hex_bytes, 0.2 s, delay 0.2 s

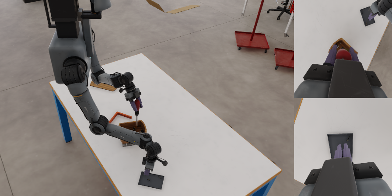R 37 1461 1034, -17 98 -5, 9 7 99, 8. L -27 1221 1362, 35 88 -32, -69 2 -72, 39. Base. Camera 2277, 2 64 77, 100 -3 0

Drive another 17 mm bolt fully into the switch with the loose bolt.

7D17CD81777584F8F0E7F800800800800800800FF1800800800
